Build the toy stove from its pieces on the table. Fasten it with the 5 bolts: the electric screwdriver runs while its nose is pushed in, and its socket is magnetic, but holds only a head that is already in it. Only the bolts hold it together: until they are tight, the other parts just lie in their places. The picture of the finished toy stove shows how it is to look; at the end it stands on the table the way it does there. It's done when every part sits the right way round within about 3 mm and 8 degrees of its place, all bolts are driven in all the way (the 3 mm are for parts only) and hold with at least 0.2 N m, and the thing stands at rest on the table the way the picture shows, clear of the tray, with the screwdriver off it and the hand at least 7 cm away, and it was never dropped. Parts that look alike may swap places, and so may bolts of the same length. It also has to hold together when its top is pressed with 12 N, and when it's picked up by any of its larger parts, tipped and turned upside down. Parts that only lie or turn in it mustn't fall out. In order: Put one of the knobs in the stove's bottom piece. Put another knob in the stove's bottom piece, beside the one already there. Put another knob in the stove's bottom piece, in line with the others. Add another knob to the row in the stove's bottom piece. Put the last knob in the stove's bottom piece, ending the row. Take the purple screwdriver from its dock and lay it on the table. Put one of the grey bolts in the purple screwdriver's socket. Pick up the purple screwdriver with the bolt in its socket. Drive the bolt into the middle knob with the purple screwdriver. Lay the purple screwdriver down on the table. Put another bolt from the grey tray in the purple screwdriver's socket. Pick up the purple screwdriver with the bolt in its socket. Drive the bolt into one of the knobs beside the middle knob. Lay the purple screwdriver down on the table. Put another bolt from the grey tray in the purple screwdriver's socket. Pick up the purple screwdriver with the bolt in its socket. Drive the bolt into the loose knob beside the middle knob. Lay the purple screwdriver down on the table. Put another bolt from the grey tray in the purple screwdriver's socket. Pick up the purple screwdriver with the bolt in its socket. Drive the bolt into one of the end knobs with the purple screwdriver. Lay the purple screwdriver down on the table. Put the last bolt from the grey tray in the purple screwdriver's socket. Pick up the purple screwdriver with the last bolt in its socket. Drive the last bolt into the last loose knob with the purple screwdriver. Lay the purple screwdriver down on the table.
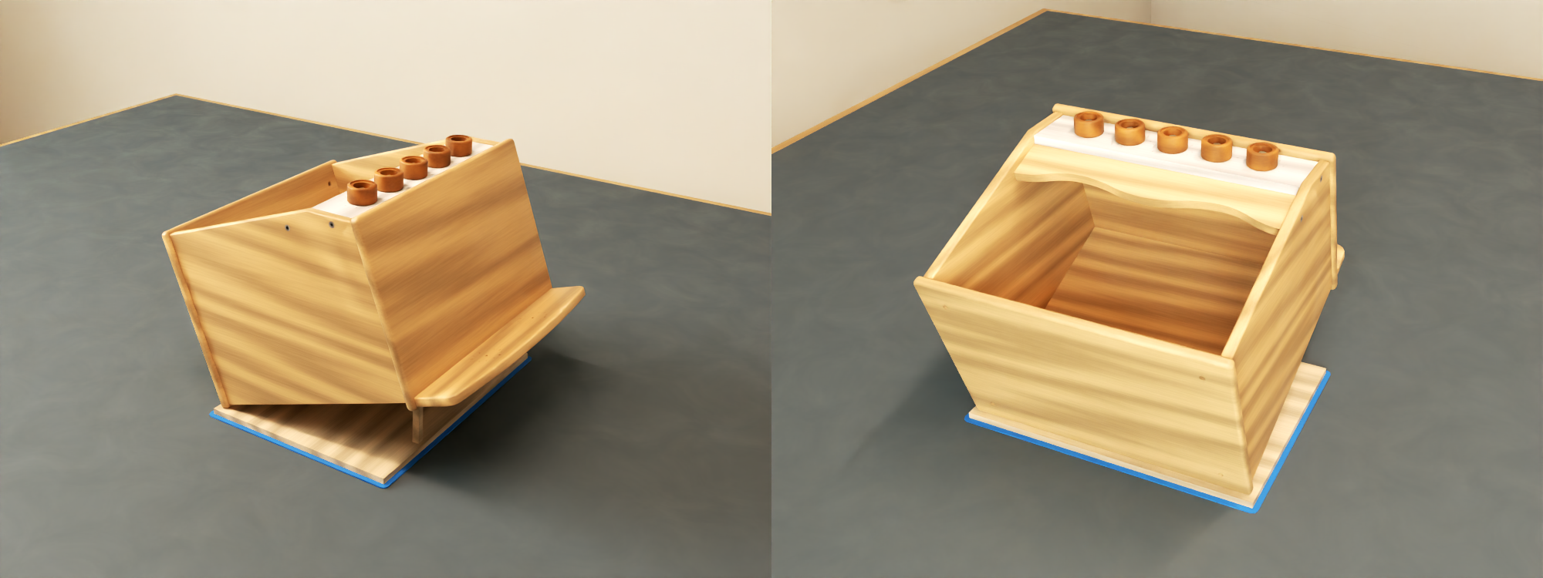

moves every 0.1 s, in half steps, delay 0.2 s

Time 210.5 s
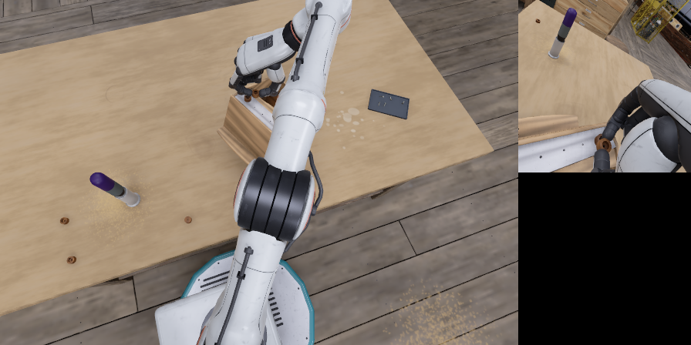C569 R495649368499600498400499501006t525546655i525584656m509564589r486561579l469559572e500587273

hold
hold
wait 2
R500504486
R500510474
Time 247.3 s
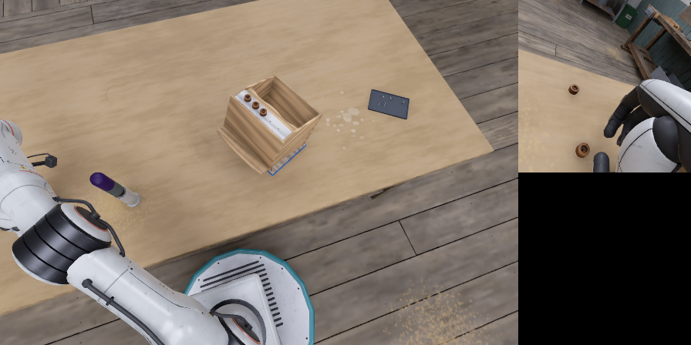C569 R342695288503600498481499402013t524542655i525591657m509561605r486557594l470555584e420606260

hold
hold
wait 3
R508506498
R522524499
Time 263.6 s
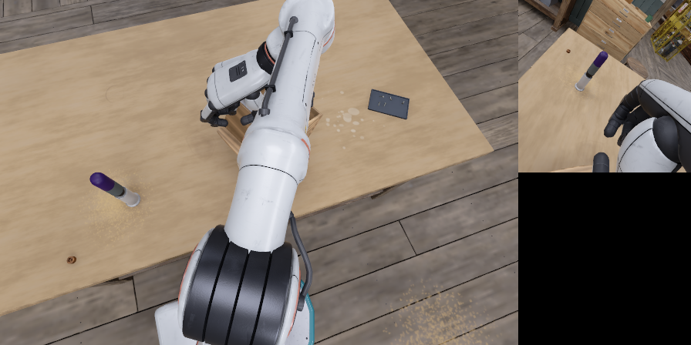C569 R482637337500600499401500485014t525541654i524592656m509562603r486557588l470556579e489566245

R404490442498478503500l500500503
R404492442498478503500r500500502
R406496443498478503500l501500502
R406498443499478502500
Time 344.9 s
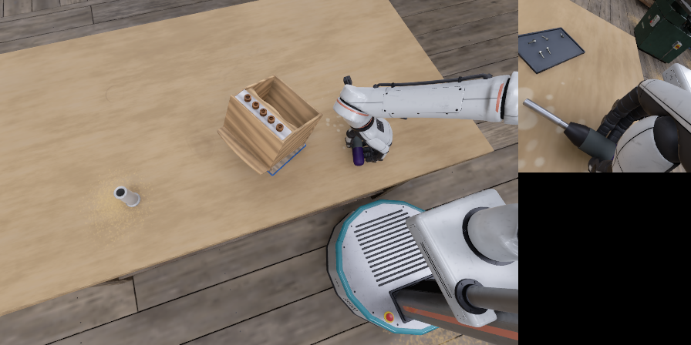C569 R583695353489599505599511497030t521543675i529594677m505594678r483595674l460594655e628575301

Rr500498500
R503500499
R503504499r500497500
R501504498
R501502498r500496499
R503502499
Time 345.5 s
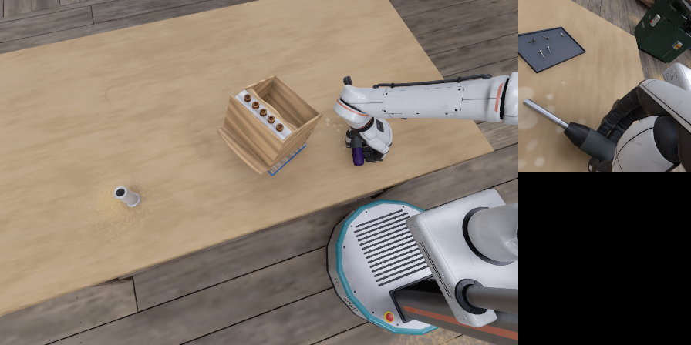C569 R583696353489599505599511497030t521543675i529594677m505595678r482595674l460594655e628575301

R504504498
R503502499
R503496499
hold
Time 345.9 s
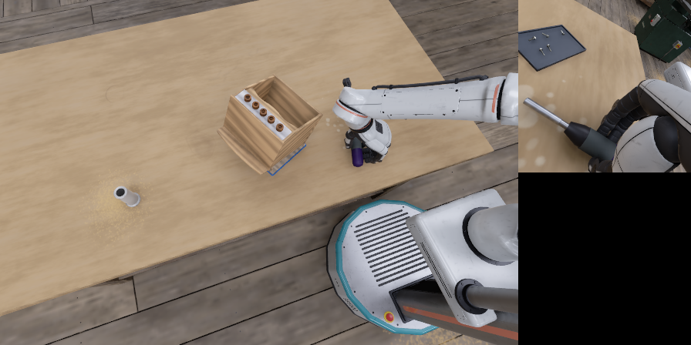C569 R583697352489599505599511497030t521543675i529594677m505594678r482595674l460594655e627575302

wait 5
R501498498t500514496i500491498m500497499r500498500
Rt500502500i500498500m500499500r500499500
R501496498501500498500t500499500i500501500m500501500r500501500l500501500
Rt500499500i500501500m500501500r500502500l500502500
R501492498t500501500i500499500m500500499r500500499l500501500
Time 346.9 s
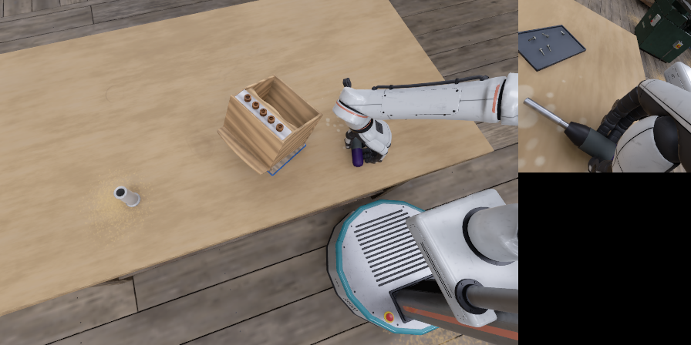C569 R583697352489599505599511497031t521542675i529594678m505595678r482595674l460594655e627575302

R503486499t500501500i500500499m500500499r500501500l500501500
R503476499t500495500i500505500m500506500r500506500l500506500
R503466499t500488500i500511500m500510500r500512499l500514500
R500458500r500509499
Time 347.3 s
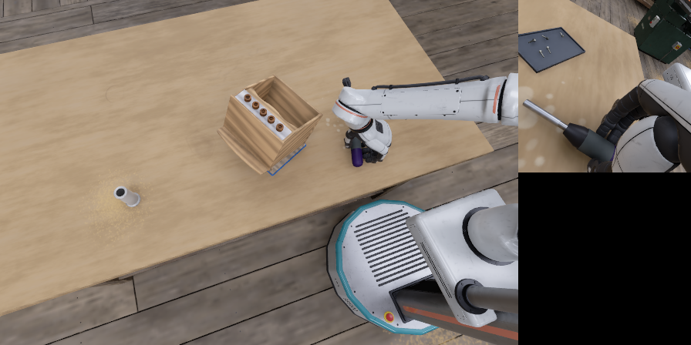C569 R583696352490599506599511497034t521540676i529596678m505596678r482596674l460595655e627575301

R503456499t500493501i501504500m500503500r500504499l501506500
R503460499
R501478498
hold
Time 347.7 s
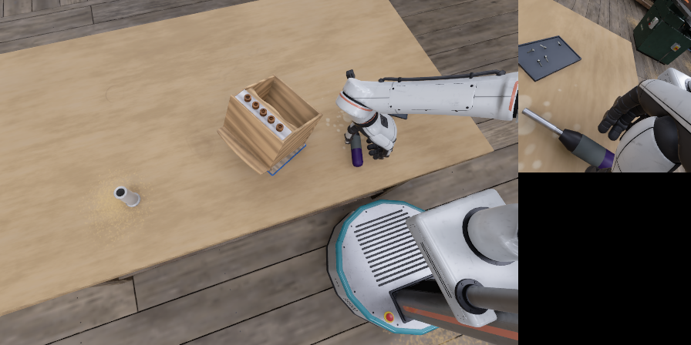C569 R583688352489599506599511497056t521529676i529606678m505605677r482607673l461609655e631572299

hold
hold
hold
hold
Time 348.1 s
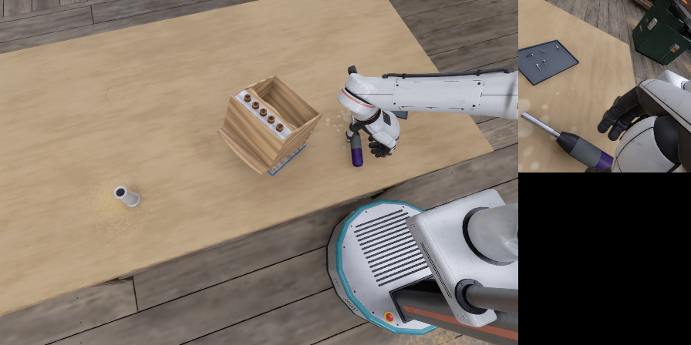C569 R583685352490599506599511497056t521528677i530605678m505605678r482606673l461608655e631572299

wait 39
Rt500499500i500501500
Rt500493501i499508502m501491496r500496499
Rt500479502i496523503m501474478r501476487l502489498
Rt500466501i493530501m502461452r503454460l507458480
Rt500467497i493527497m503469444r503458435l508450454
Rt500478496i495519495m502486456r502481443l506466443
Ri498511497m501497482r501498467l502489457
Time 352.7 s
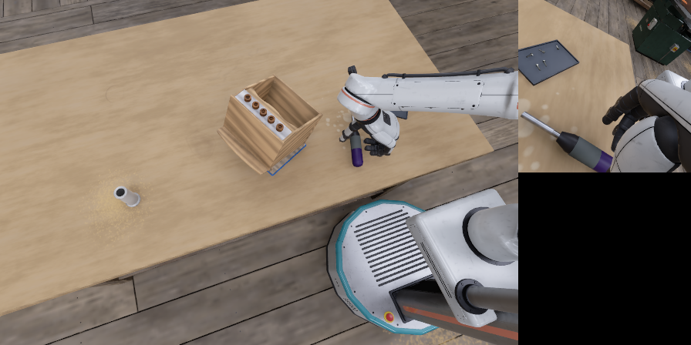C569 R583685352490599506599511497080t521500678i524634680m507568639r484566643l466576643e631572299

Rm500500492
Rm500501496l501500495
Rr500500497l501500497
Rr500500498l501500497
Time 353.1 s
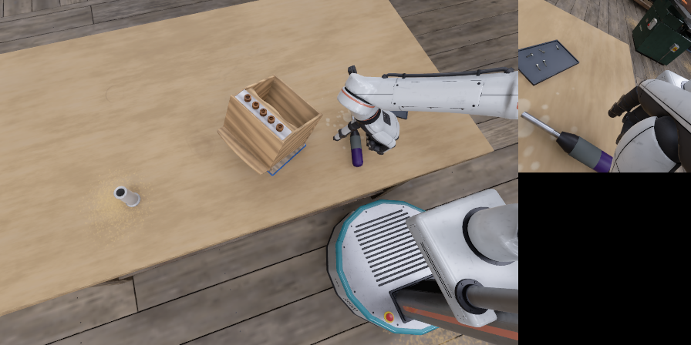C569 R583685352490599506599511497099t521485675i521649676m509561608r486557596l470554590e631572299

hold
Rl500500498
hold
R503496502t500511502i500489502l500501498
R507490507t500517502i500483502
R512486515500502500500t500516501i500484501
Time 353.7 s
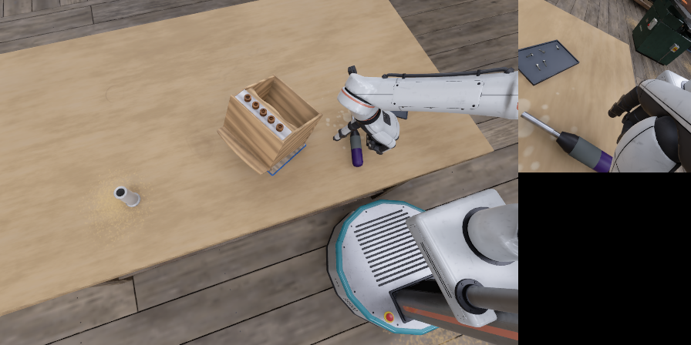C569 R583685352490599506599511497099t521485675i521649676m509562606r486557594l470554586e631572299

R516488520501506498500t500512500i500488500
R520492524502510497500t500511500i500489500
R523496531500510496500t500514500i500488500
R525496535502512494500t500512500i500489500
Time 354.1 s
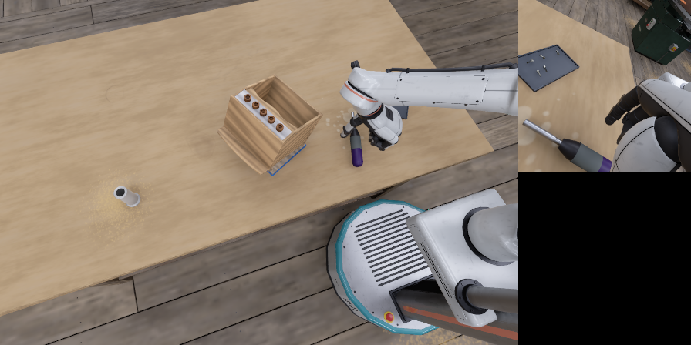C569 R585683355490599506599510495071t521503677i521629678m509562606r486557594l470555585e632572300

R526498538503512495500t501510498i500488492
R525500535503512495500t500508493i500488485
R526500538503512495500t500509485i502489480
R527502536503512495500t500507486i502490487
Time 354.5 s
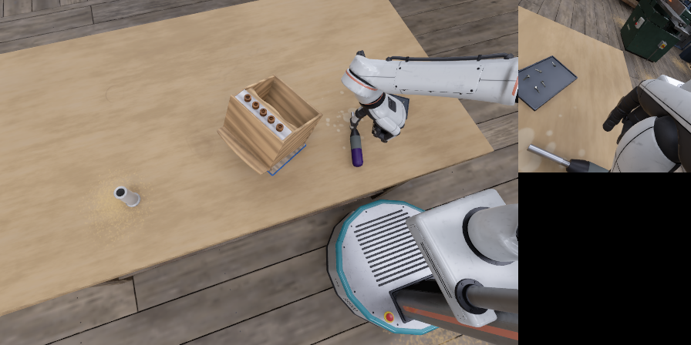C569 R589683363494600508599507487047t521519676i521612676m509562606r486557594l470555585e632574304

R527502536503512495500i502490494
R527504536503514495500t501506492i501490499
R526506538503514495500t502511494i501488500
R527506536503512495500t502510496i501488500
